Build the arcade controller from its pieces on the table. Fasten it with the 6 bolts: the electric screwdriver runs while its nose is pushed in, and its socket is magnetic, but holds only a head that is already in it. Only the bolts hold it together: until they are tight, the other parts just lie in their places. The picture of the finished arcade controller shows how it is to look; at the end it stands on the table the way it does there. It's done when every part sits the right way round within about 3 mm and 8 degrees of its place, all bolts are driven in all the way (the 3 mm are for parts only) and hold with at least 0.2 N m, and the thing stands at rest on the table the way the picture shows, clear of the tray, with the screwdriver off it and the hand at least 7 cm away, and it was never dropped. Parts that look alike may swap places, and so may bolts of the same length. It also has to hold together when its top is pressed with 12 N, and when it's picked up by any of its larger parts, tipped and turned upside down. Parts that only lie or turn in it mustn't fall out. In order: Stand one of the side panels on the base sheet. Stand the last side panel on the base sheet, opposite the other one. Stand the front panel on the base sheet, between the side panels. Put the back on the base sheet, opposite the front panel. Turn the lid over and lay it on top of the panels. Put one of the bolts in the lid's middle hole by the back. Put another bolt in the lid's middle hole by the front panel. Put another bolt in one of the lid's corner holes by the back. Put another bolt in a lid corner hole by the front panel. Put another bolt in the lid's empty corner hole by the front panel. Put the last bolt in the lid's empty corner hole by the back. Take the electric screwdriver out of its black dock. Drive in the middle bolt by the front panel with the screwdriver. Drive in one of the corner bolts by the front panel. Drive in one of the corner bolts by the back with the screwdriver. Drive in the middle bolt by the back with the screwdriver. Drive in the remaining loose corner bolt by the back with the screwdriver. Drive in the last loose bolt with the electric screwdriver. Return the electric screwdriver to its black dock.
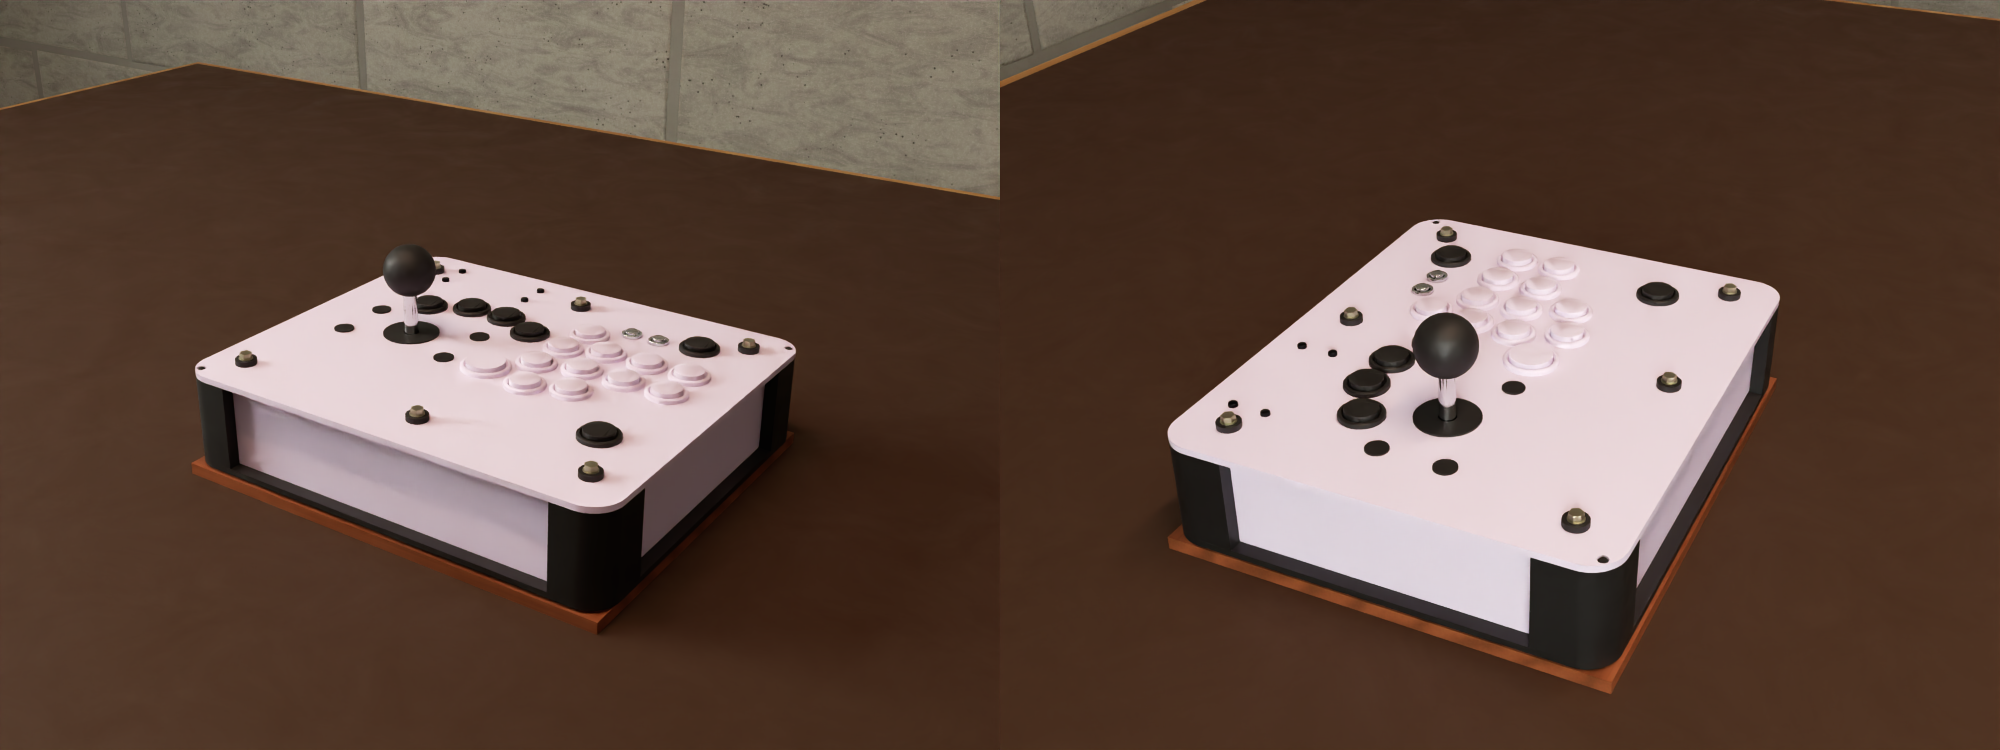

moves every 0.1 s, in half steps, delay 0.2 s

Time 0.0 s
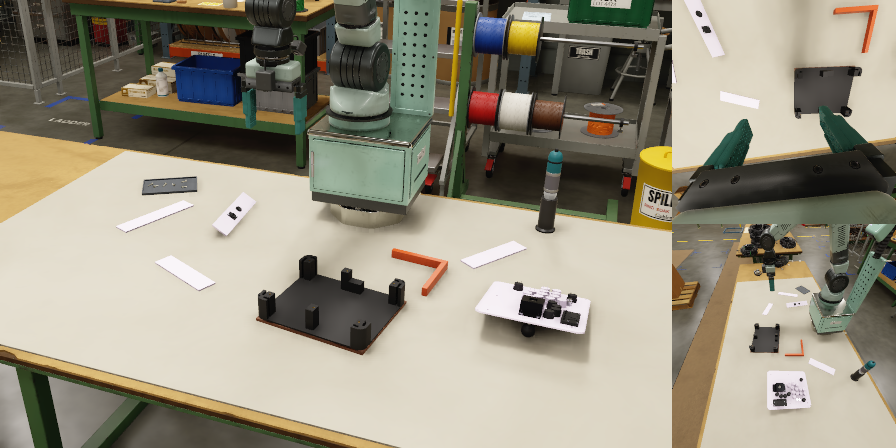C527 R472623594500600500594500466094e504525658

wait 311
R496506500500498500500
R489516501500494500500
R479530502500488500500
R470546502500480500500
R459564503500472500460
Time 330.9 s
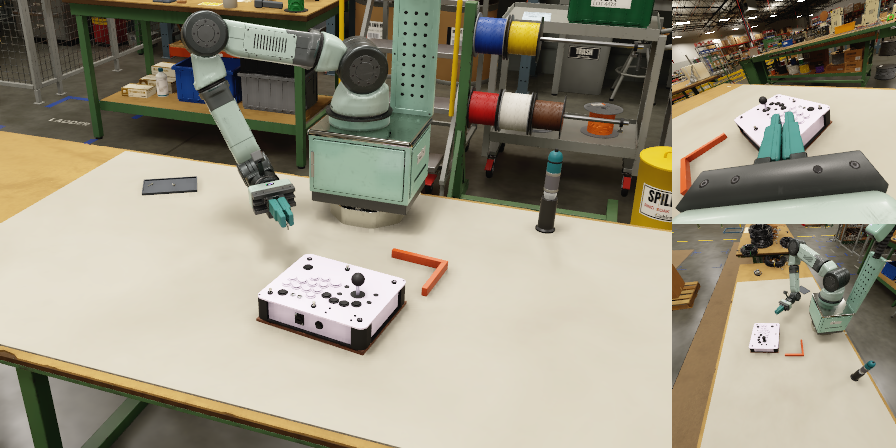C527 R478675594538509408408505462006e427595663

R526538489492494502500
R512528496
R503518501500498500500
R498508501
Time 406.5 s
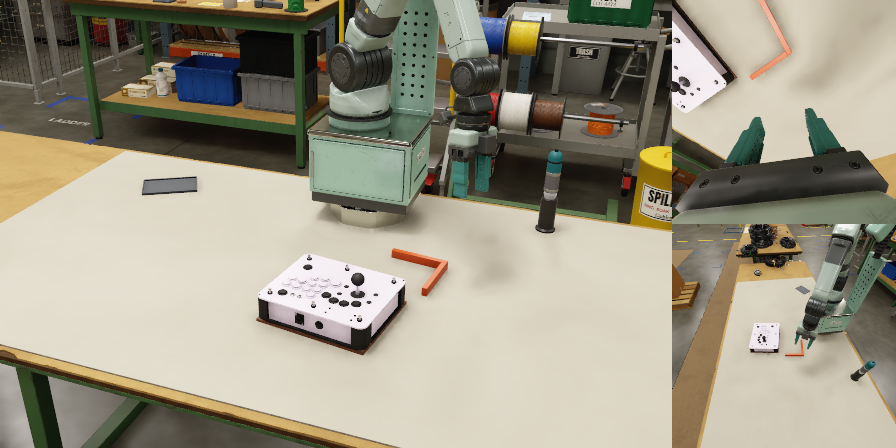C527 R572655593503599484573509568058e543533645

R550486553504462503500
R549488556504462503500
R553490558504462503500
R556492557504462503500e517500520
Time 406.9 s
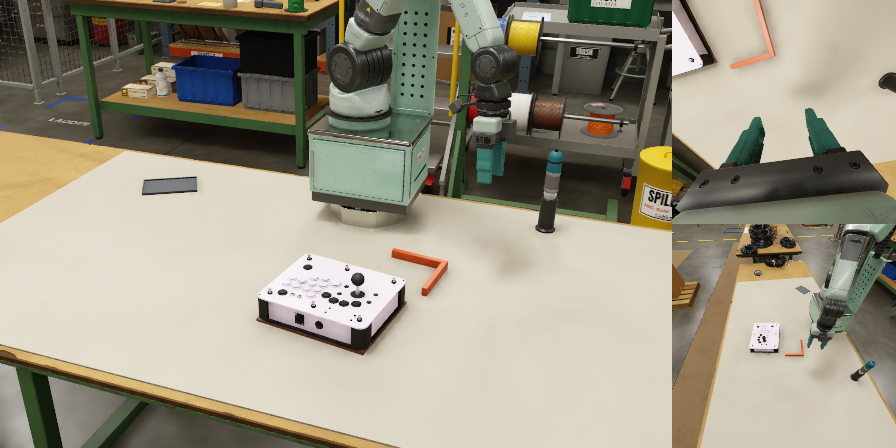C527 R583652604504599487550510586058e544532650

R557490558503462505500
R556490557503460505500e513502507
R553492556504460503500
R553492556504462503500e510506493
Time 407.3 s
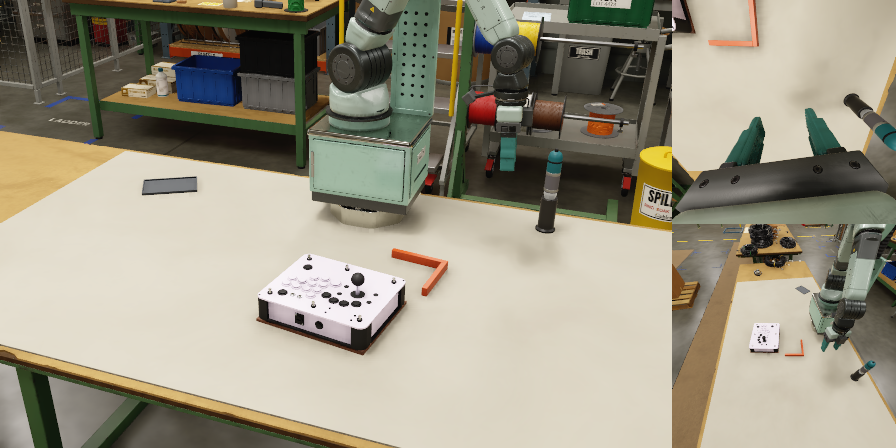C527 R595650617504599490523509597058e547531654

R554492557504462503500
R554494557504462503500e518510491
R553496556504462503500
R553498551502462504500
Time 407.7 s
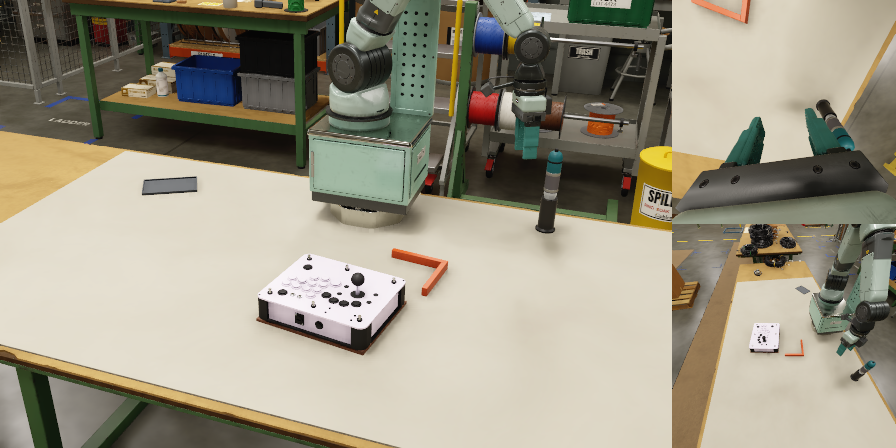C527 R607648629504600494493507600058e550533653

R552500552502462504500e530518489
R551502555504462503500
R547504552504462503500
R547514552504464503500
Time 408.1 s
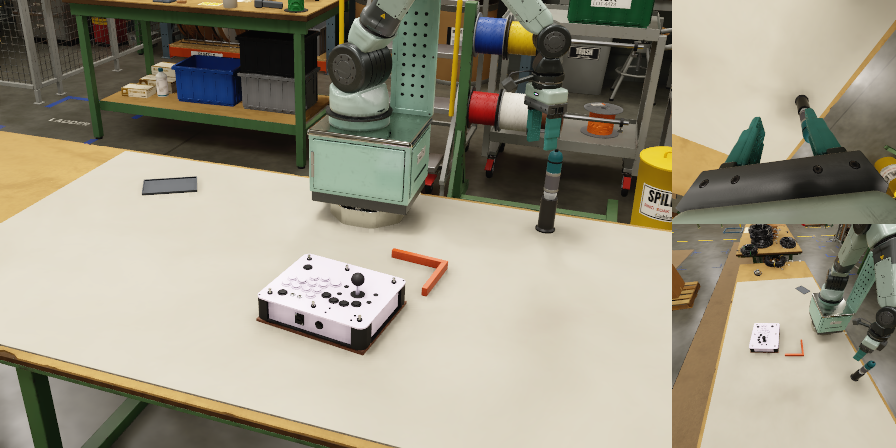C527 R618648641503600496465504594058e555536652

R540524542502470504500
R529538535502476504500
R518552527503484501500
R509566513502492499500
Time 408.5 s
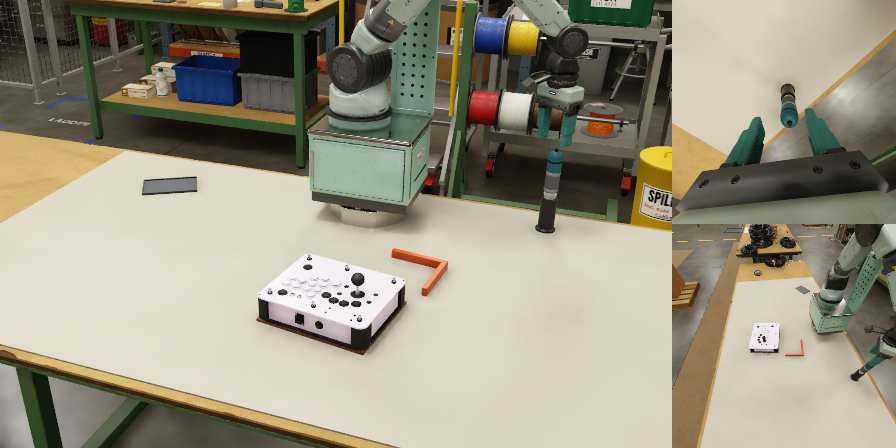C527 R628650652500600499442501581058e564541650

R504572500
R501570497
R500560500
R499546503
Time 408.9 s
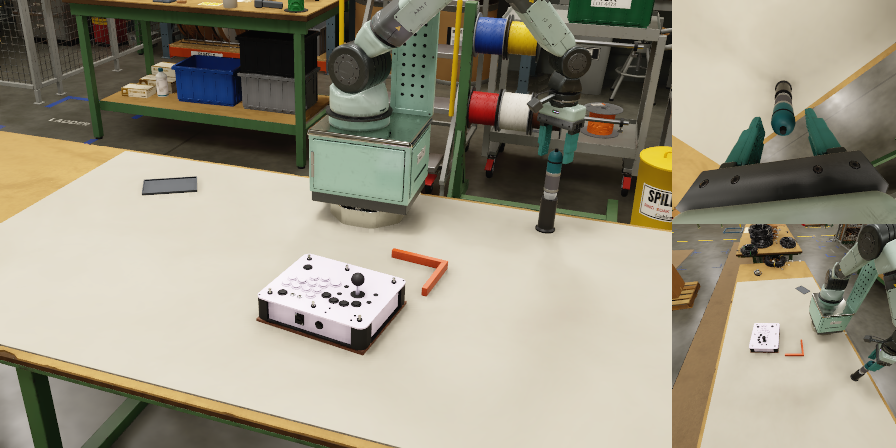C527 R631664655500600500436500577058e572549648

R500534500
R502520499
hold
hold
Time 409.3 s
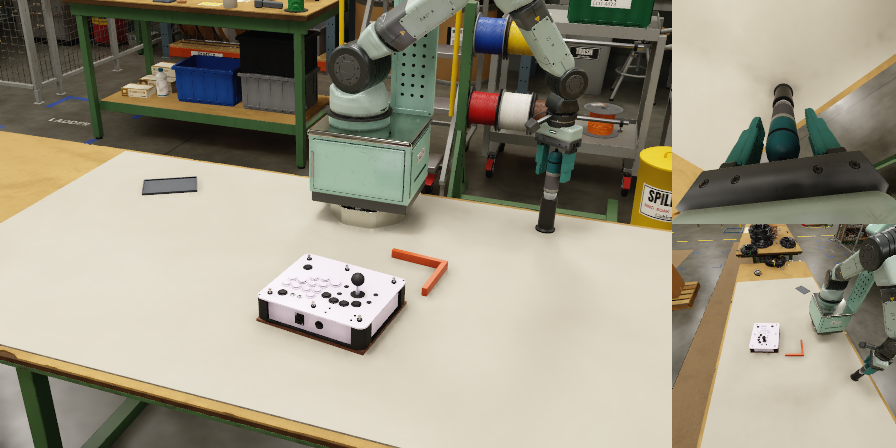C527 R631674655500600500436500577058e577554648

hold
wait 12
R500500500500500500460
R500500500500500500460
R500500500500500500460
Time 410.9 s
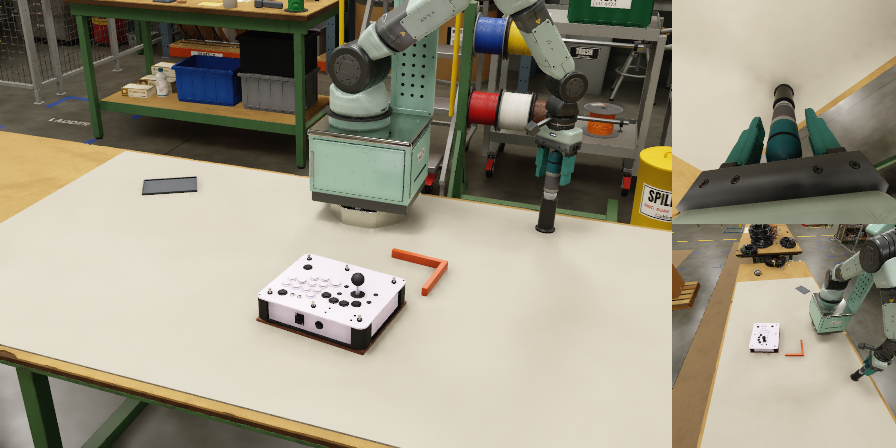C527 R631675655500600500436500577058e578555647

R500500500500500500462
hold
R501494502
R501486502
R501468502
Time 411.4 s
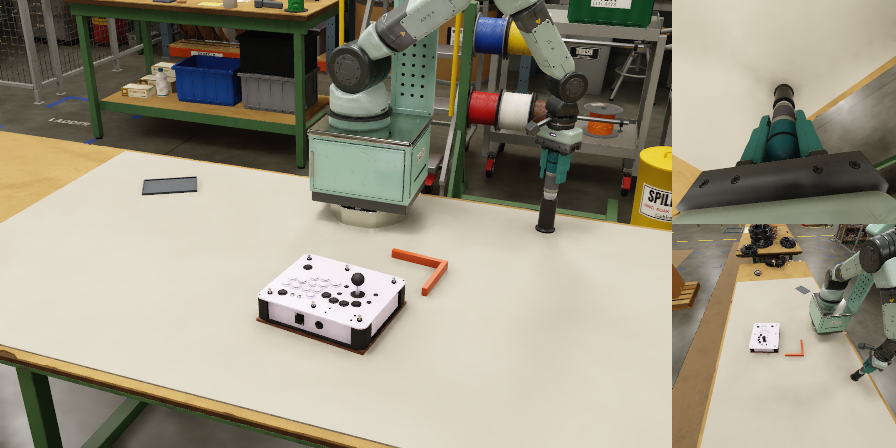C527 R631675655500600500436500577033e578555647

R499452498
R502438499
R502430499
R502426499
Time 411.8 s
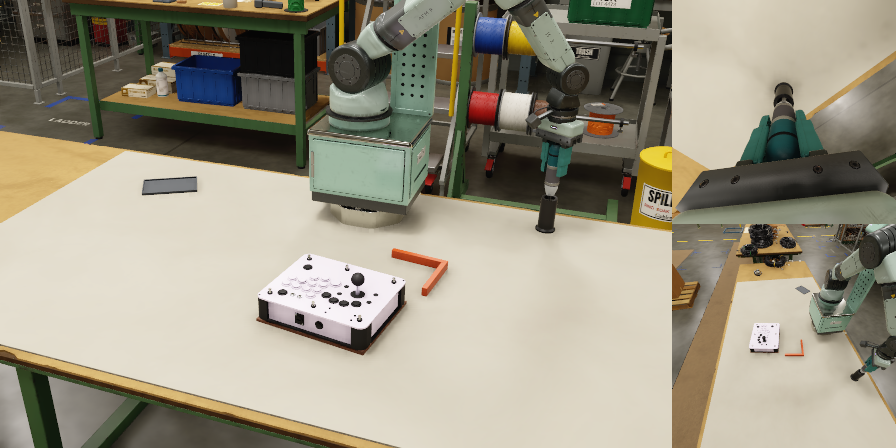C527 R631669655500600500436500577033e575552648

R497432495498502501500
R491444482500506500500
R482454464500512500500
R467470445500518500500
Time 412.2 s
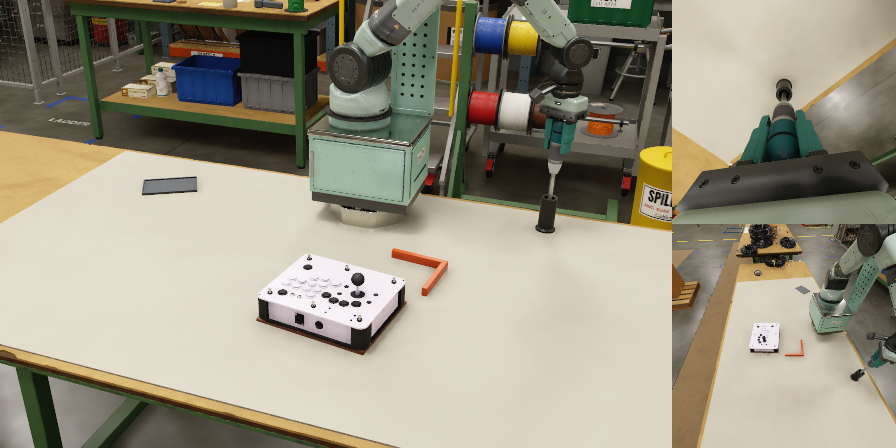C527 R631655654500600500436500577033e568545649

R453486430500520500500
R444498421500524500500
R440502418500526500500
R434504419501528502500
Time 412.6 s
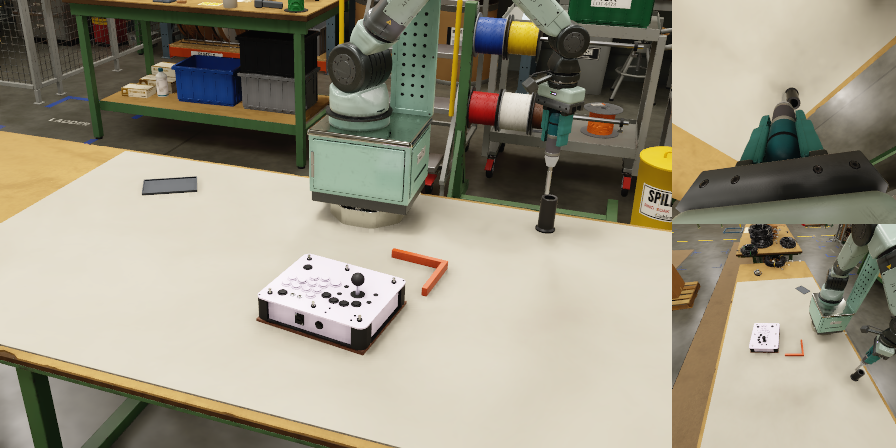C527 R624648644500600500446500584033e559540647

R430504421501528502500
R430502426498526501500
R423500425498528501500
R425498433500526500500
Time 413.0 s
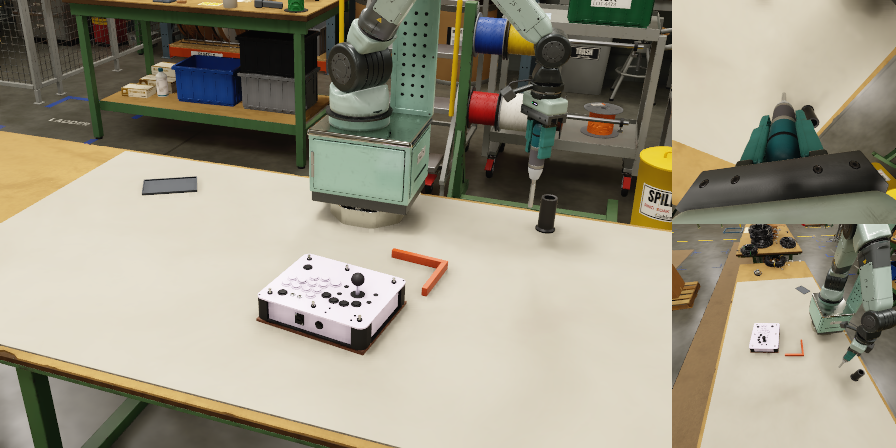C527 R610649627500600500463500593033e551538643

R419498434500528500500
R416498438500528500500
R417500444500526500500
R412502447500528500500
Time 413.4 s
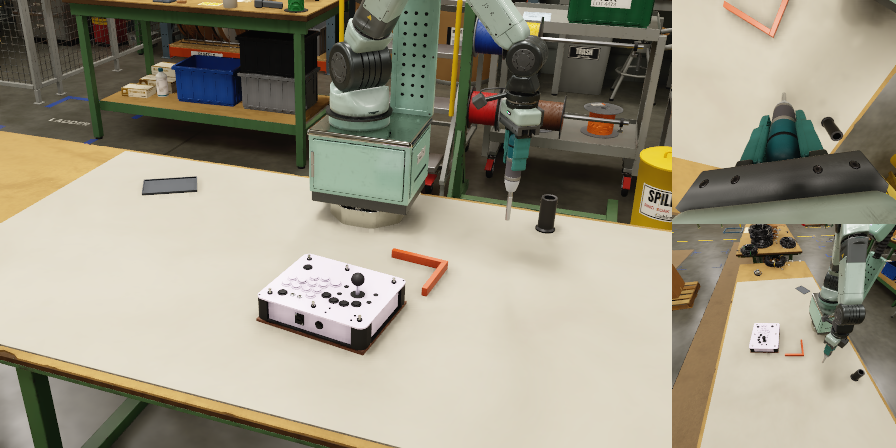C527 R594650611500600500483500599033e542535640

R412500451500526500500
R406500449498528501500
R411504454500526500500e473496496
R407506456500528500500
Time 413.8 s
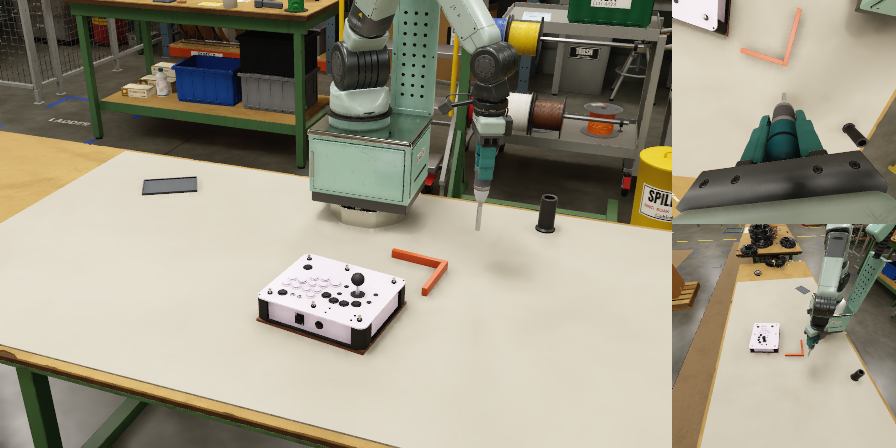C527 R575650600500600500503500600033e533534639

R406508461501528502500
R404508462499528503500
R405508464500528500500
R402504467500528500500
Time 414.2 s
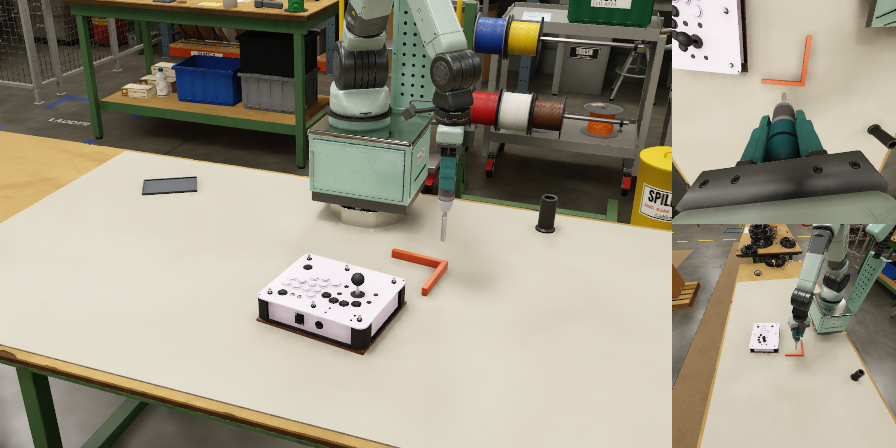C527 R555652590500600500524500597033e526533638

R400500473500528500500
R400498480500530500500
R398500485500530500500
R406502488498526501500
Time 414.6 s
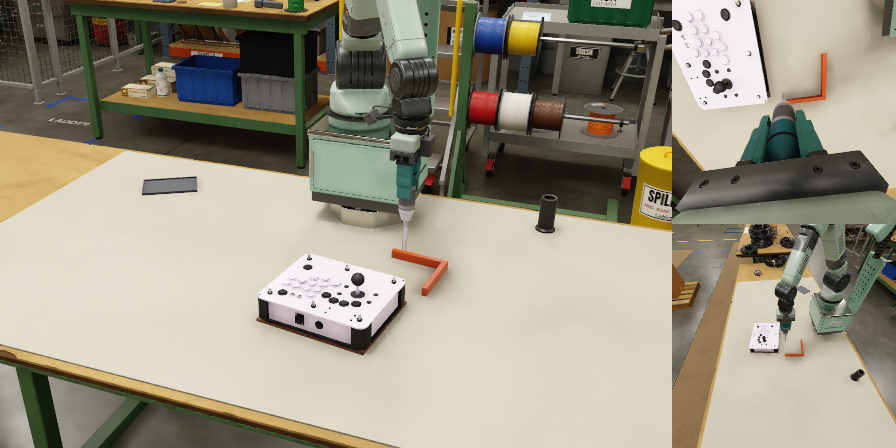C527 R534653583500600500543500590033e518534636

R414506486498524501500
R434512489501520502500
R452516493501514502500
R474518498500508500500
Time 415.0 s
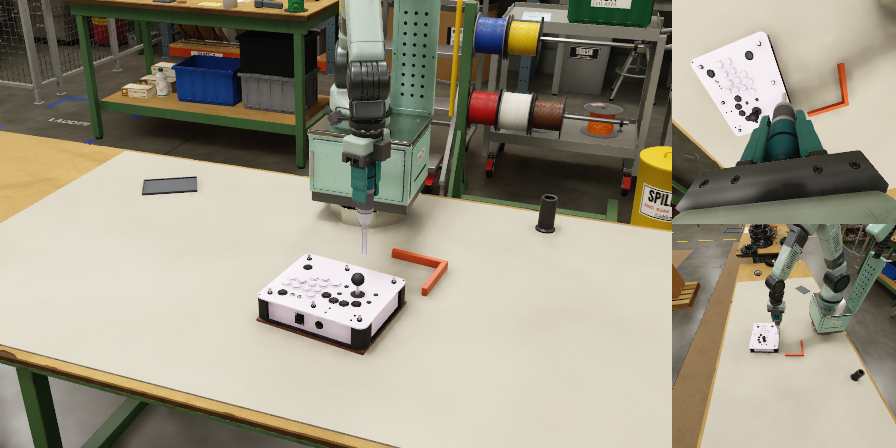C527 R514654580500600499561500579033e511534635

R488518499
R498510501
R500502500
hold
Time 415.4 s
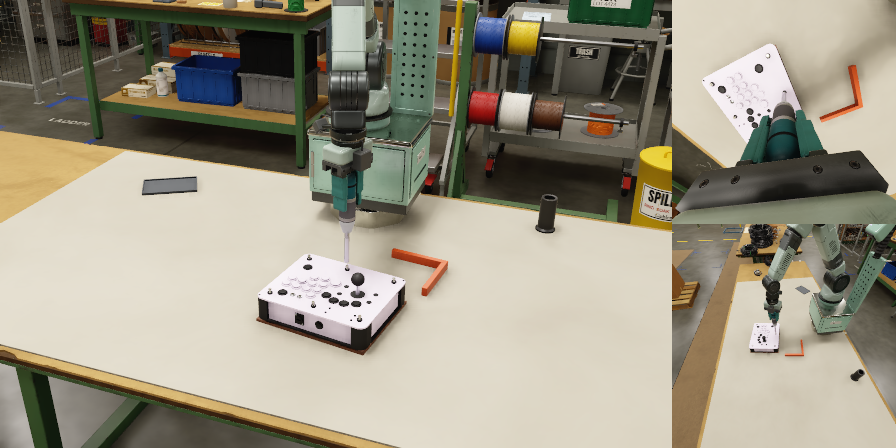C527 R507658579500600500566500575033e508536632

hold
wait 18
R500500500
R503502501
R503504501
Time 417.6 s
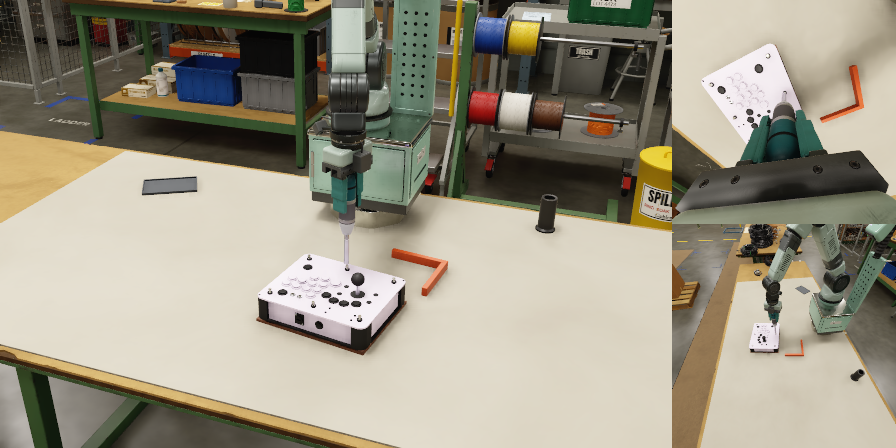C527 R507658579500600500566500575033e508537631

R503504501
R502504499
R502506499
R500506500
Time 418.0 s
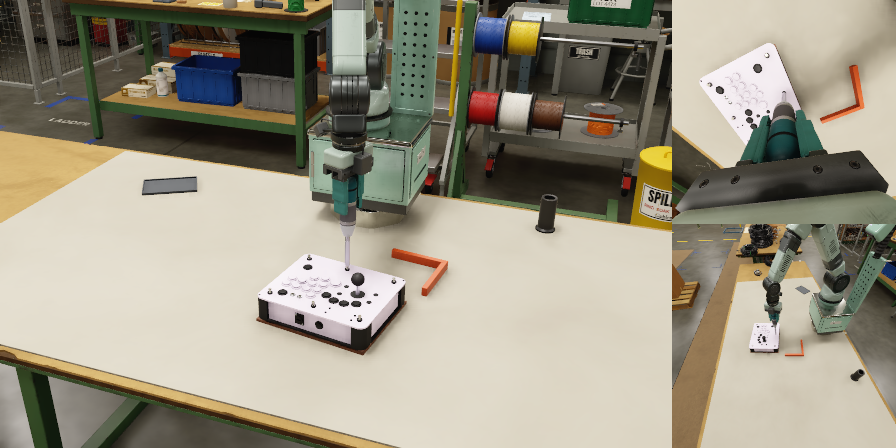C527 R508660580500600500566500575033e508537631

R500508500
R501510502
hold
hold
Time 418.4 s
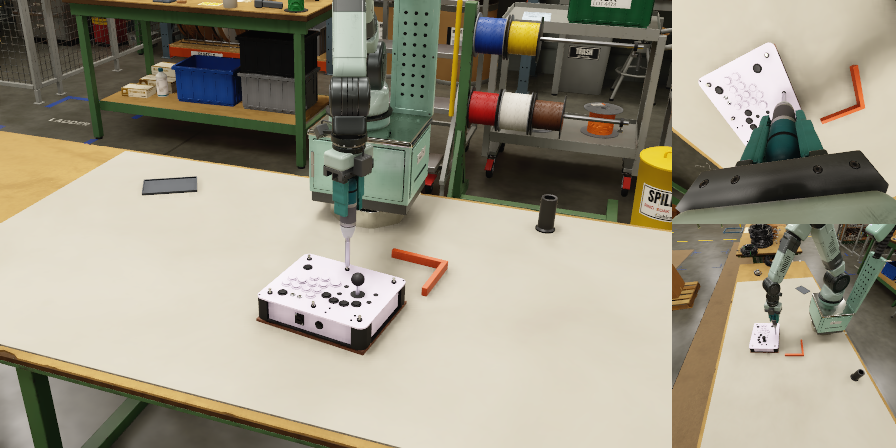C527 R508660579500600500566500575033e508538630

R503508501
hold
hold
hold
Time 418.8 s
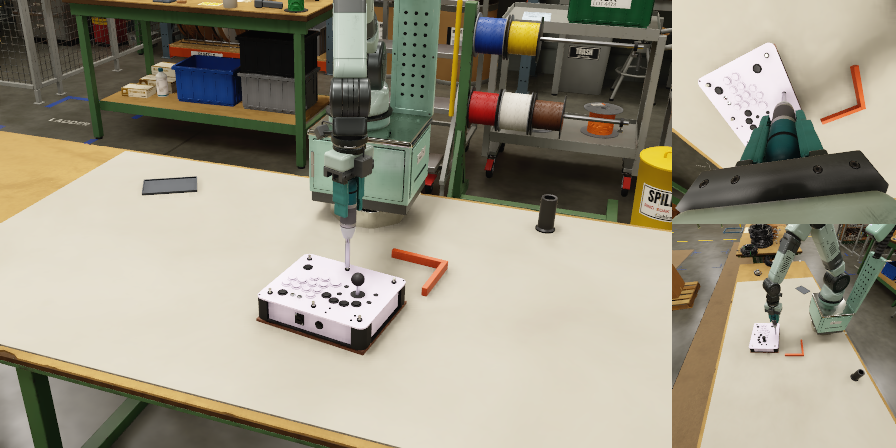C527 R508661580500600500566500575033e508538630

R501506502
hold
R501506502
R500506500
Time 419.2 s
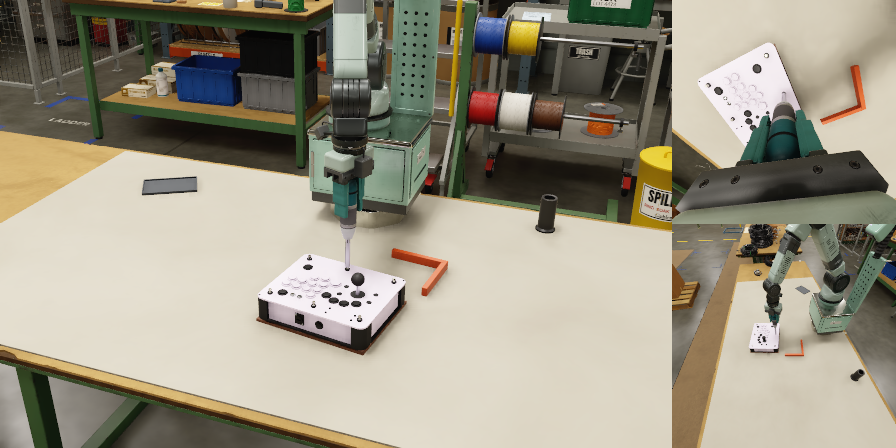C527 R508661580500600500566500575033e508538629

R500508500
hold
hold
R501506502
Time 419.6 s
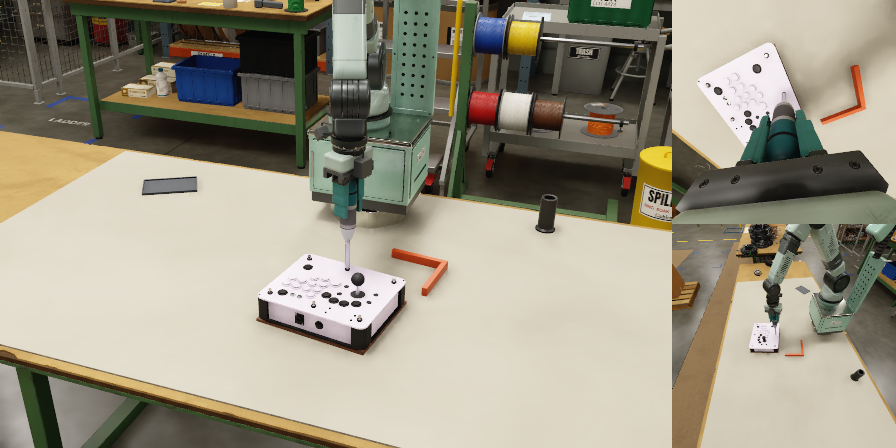C527 R508661580500600500566500575033e508538629

hold
hold
R503506501
hold
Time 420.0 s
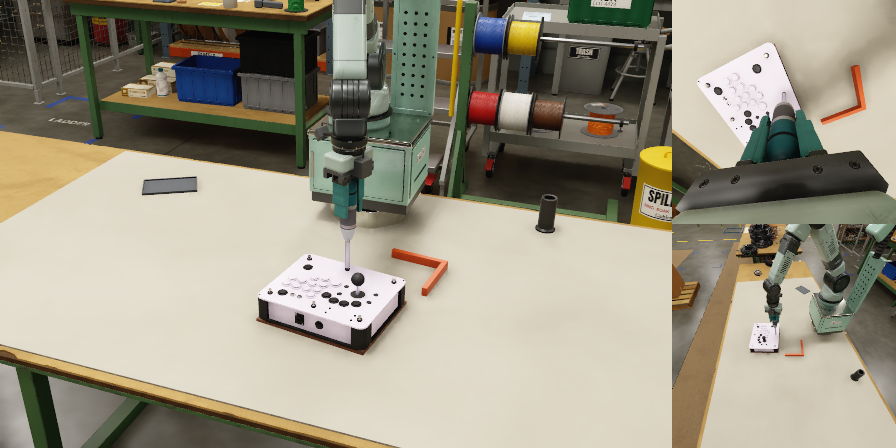C527 R508661580500600500566500575033e508538629

R503508501
R500508500
R500508500
hold
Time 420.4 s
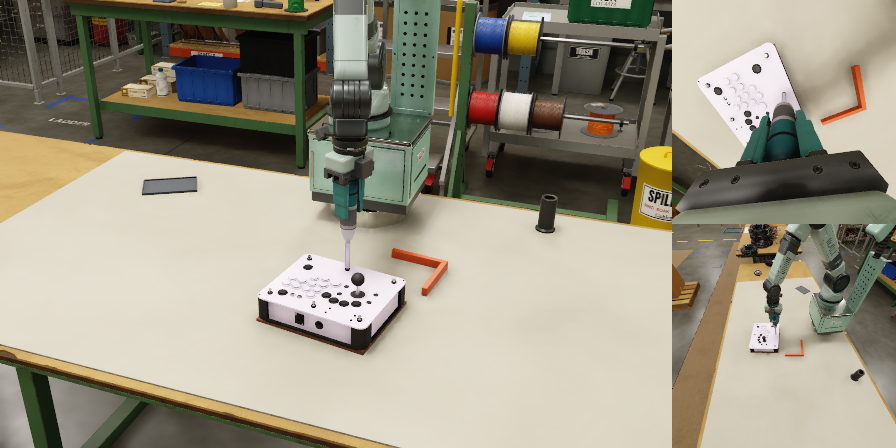C527 R508662580499600500566500575033e508538629

hold
R500508500
hold
hold
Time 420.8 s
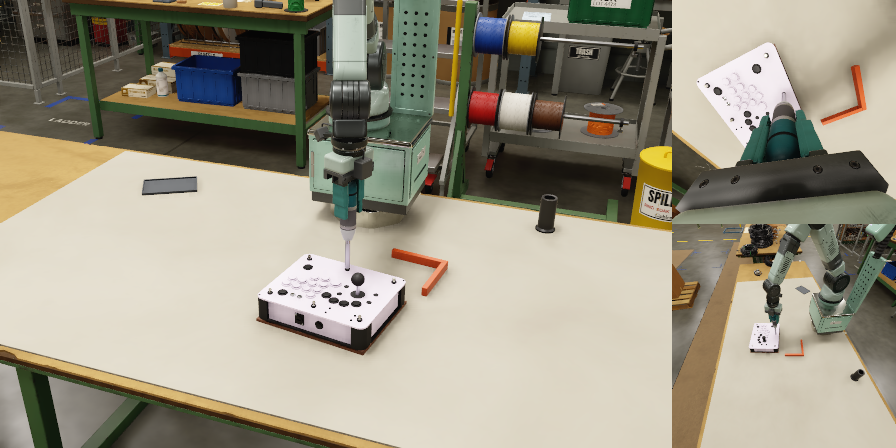C527 R508662580500600500566500575033e508538629

hold
R503506501
R501506502
hold
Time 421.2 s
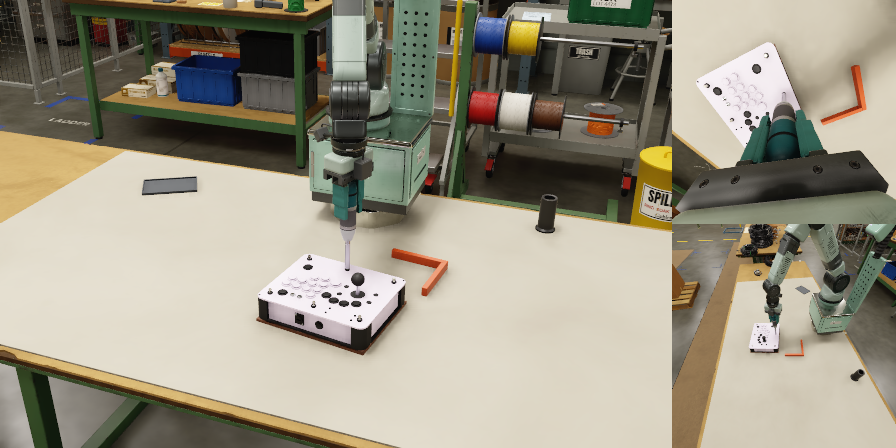C527 R508662580500600500566500575033e508538629

hold
hold
R503508501
hold
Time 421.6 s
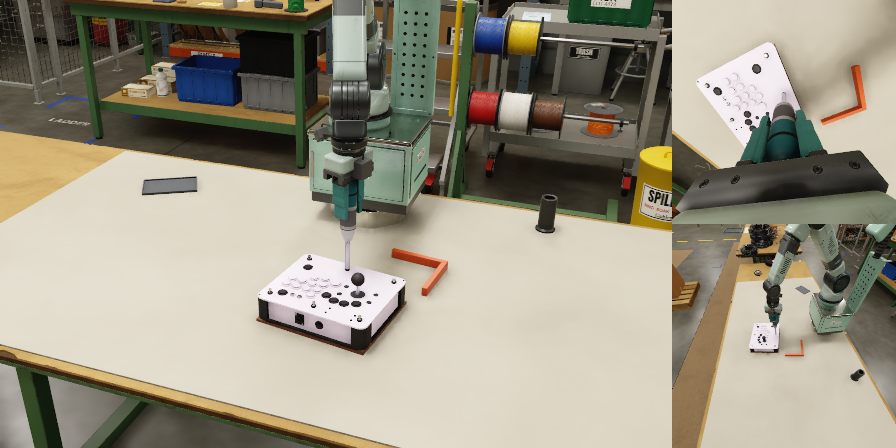C527 R508662580500600500566500575033e508538629

hold
hold
hold
R503508501
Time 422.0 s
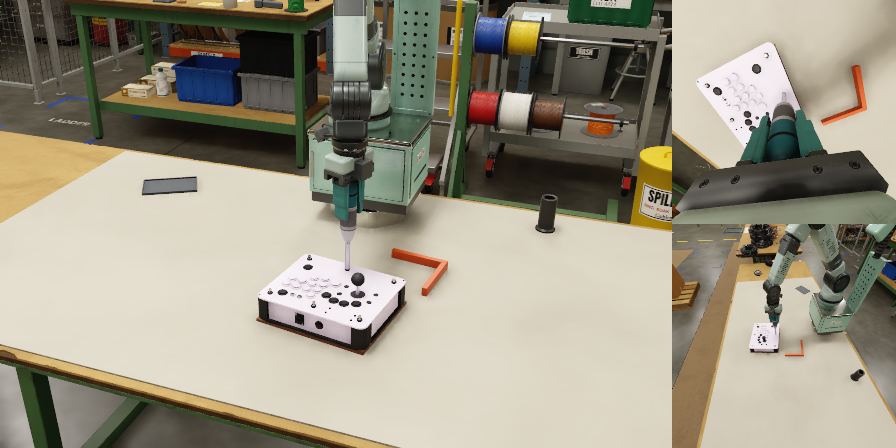C527 R508662580500600500566500575033e508538629

hold
hold
hold
R503506501499502498500
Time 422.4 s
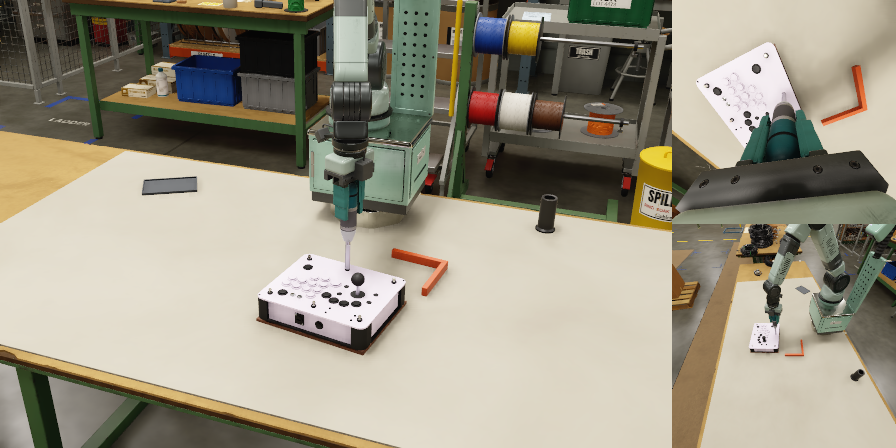C527 R508662580499600500566500575033e508538629

hold
hold
hold
hold
hold
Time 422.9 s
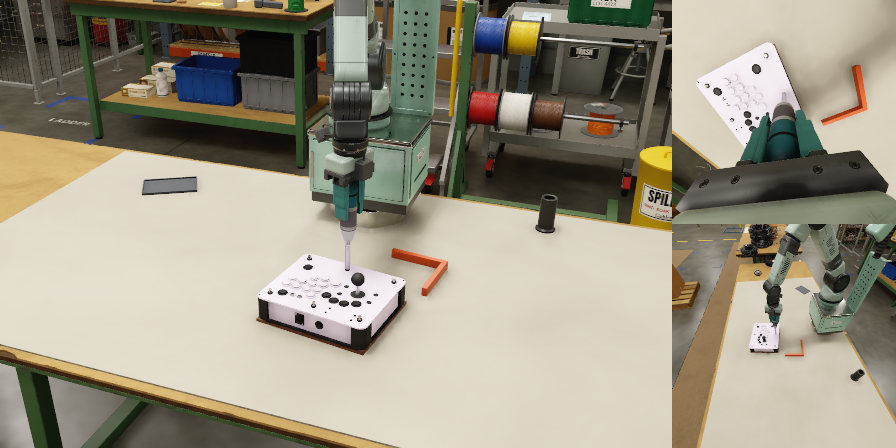C527 R508662580499600500567500575033e508538629

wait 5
R500504500
R500500500
R501494502
R501488502
R496480502
R487472505502504499500
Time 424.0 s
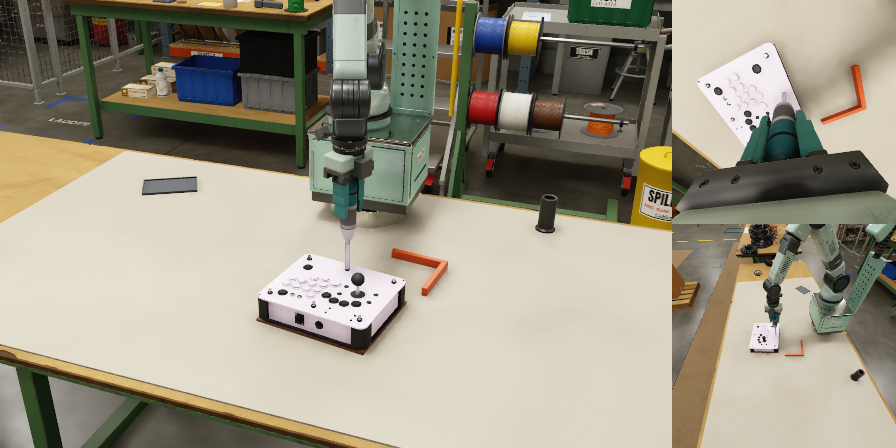C527 R508661580500600500567501575033e508538629

R472476512500508500500
R460484523500510500500
R449490531500512500500
R440498536500512500500
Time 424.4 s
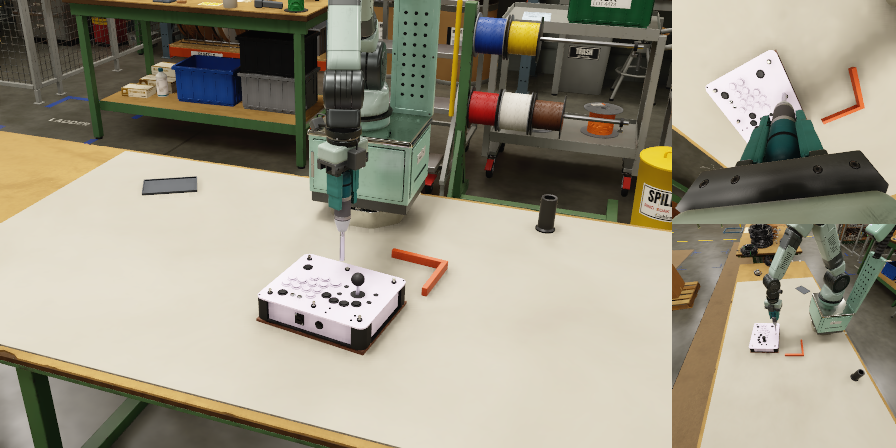C527 R504657582500600500569500572033e507536633

R444504531500512500500
R452506525500510500500
R466508517500508500500
R477510512
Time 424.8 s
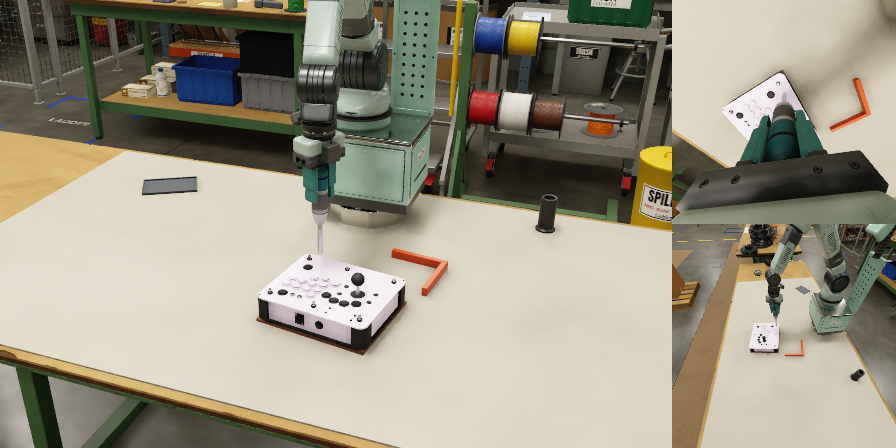C527 R492657588500600500575500566033e502534637

hold
hold
hold
hold
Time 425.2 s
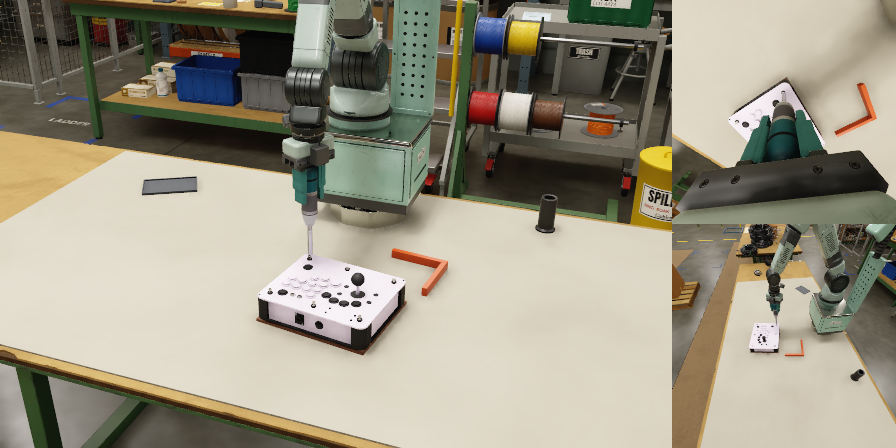C527 R488659590500600500577500564033e499534637

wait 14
R497500499
hold
R499502498
R500504500
R500504500
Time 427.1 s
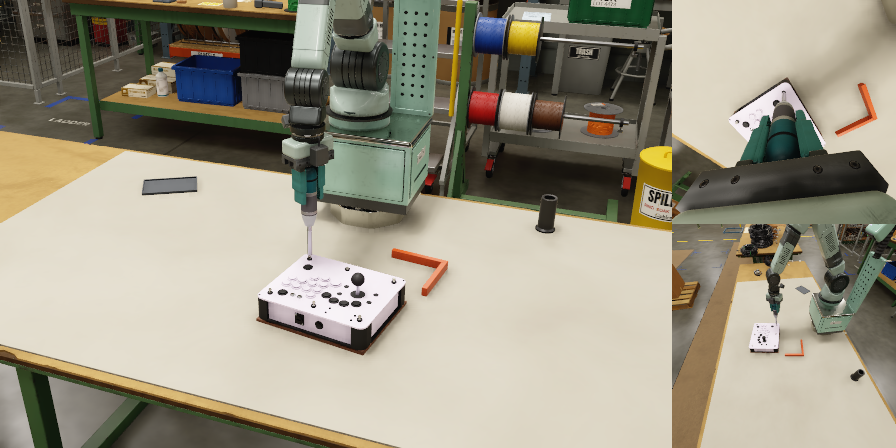C527 R488659590500600500577500564033e499534637

R500506500
R500510500
R500510500
R498508501
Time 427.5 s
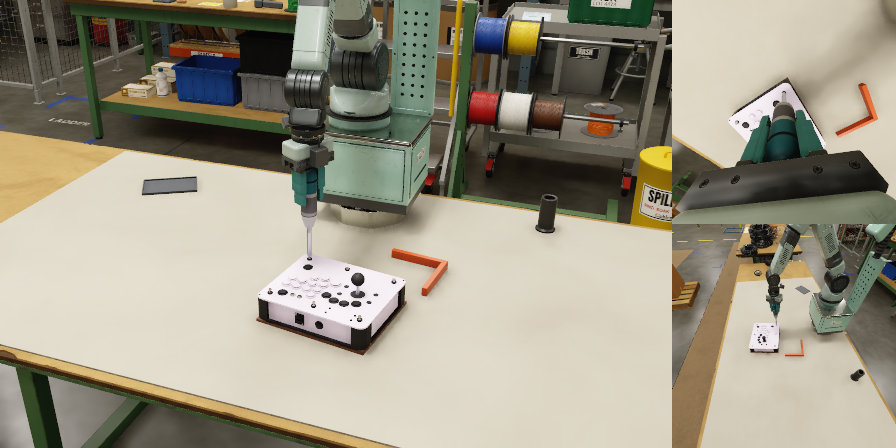C527 R488660590500600500577500564033e499535636

R499508503
R504510503
hold
R504508495
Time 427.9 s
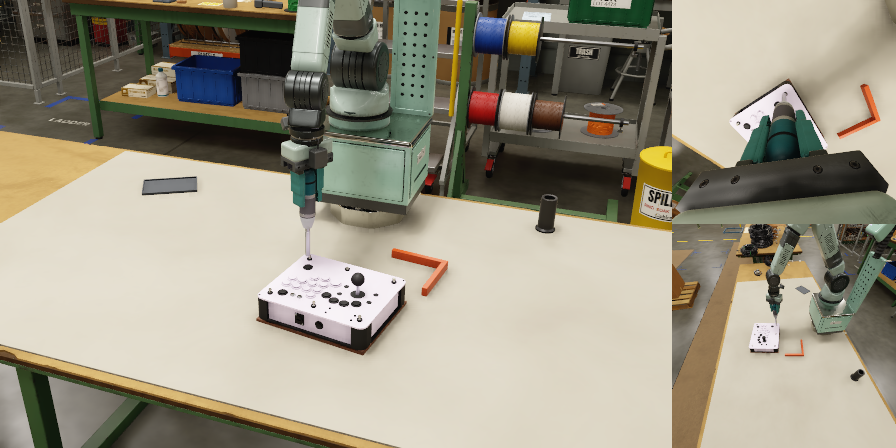C527 R487661591499600500577500564033e499535636

hold
hold
hold
R500506500
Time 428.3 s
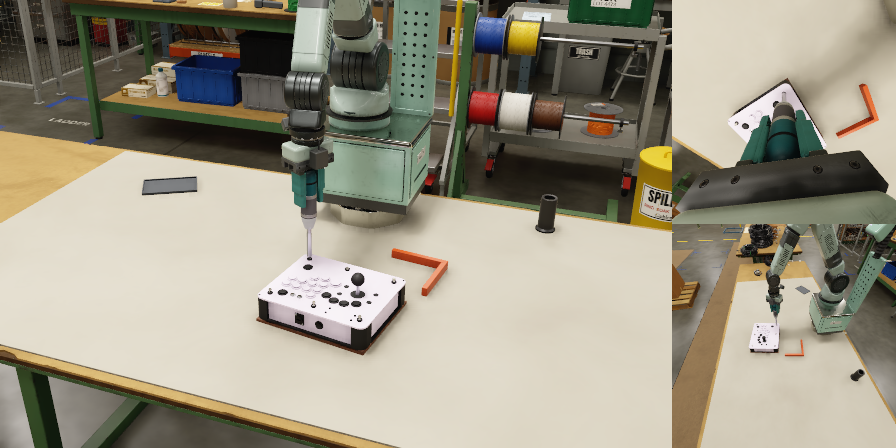C527 R488661590500600500577500564033e499535636

hold
R500506500
hold
R500506500
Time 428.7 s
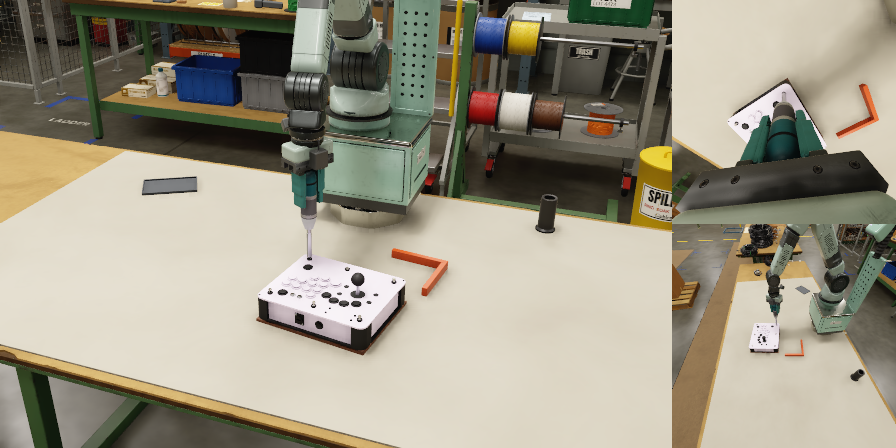C527 R487661590500600500577500564033e499535636

hold
R499506498
hold
R500506500
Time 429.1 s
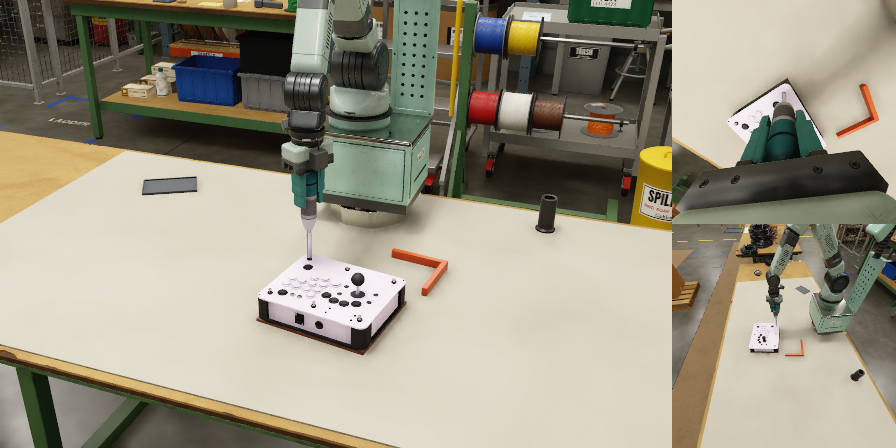C527 R487661590500600500577500564033e499536635

hold
hold
R500506500
R501506502
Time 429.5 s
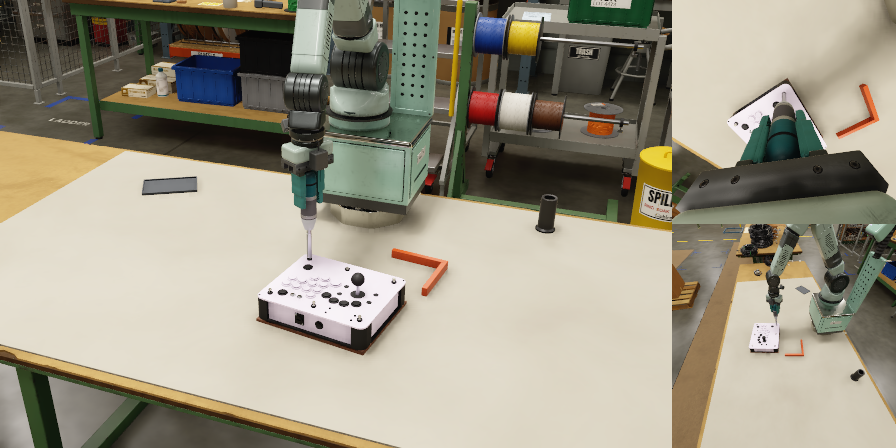C527 R487661590501600500577499564033e499536635

hold
R500506500
hold
R502506499
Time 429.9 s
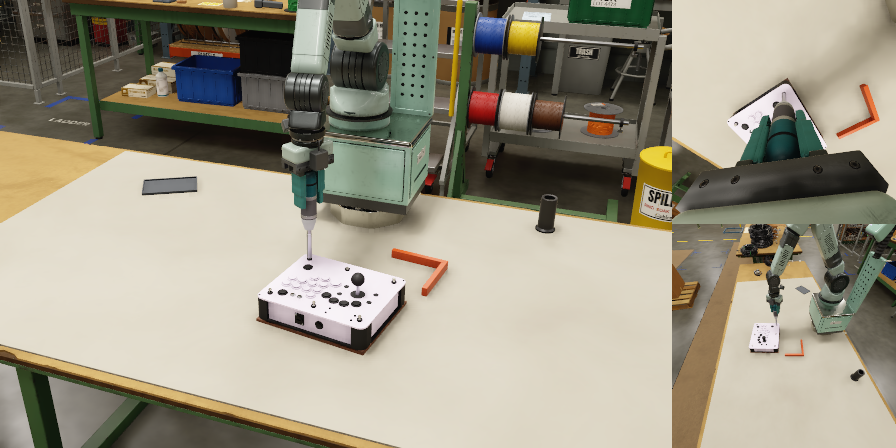C527 R488662590500600500577500564033e499536635

hold
R500506500
hold
R499506498
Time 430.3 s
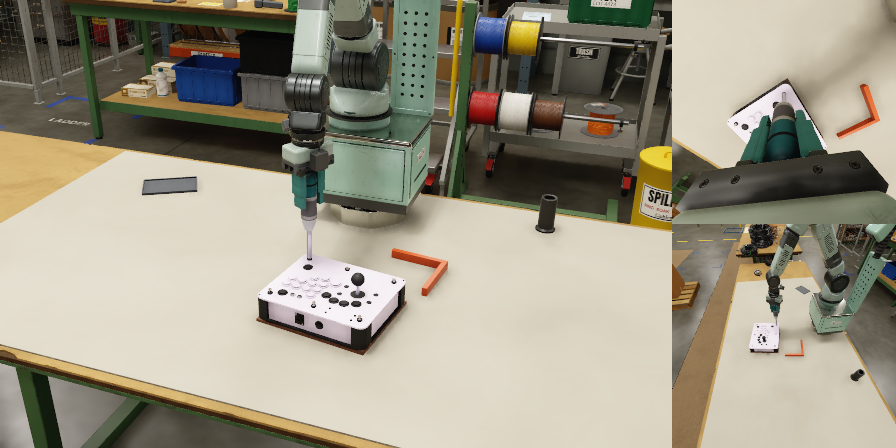C527 R488662590500600500577500564033e499536635

hold
R500506500
hold
R501506502
